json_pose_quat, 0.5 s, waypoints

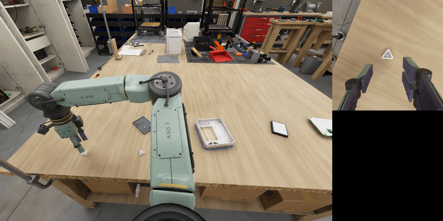R 558 382 75, -1 0 -100, 88 48 0, 49. Base. Camera 240 4 558, 75 3 -66, 5 -100 0
{"arm": {"position": [0.558, 0.382, 0.075], "rotation": [0.003, -0.512, -0.859, 0.001], "gripper": 0.049}, "base": [0.000, 0.000, 0.000]}

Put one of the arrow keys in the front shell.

{"arm": {"position": [0.556, 0.384, 0.029], "rotation": [0.005, -0.584, -0.812, -0.002], "gripper": 0.009}}
